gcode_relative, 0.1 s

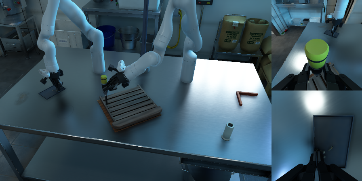R 366 -513 33, 0 1 -100, -47 -88 0, 2. L 481 -127 182, 11 -80 -59, -99 -13 -1, 31. Camera 1415 218 914, -78 -15 -61, -19 98 0

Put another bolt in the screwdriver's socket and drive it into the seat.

T1 G91 G1 X0.5 Y-0.3 Z-0.1 A0.0 B0.0 C0.0 S6.0
T2 G91 G1 X0.1 Y0.7 Z-0.5 A0.0 B0.0 C0.0 S0.4
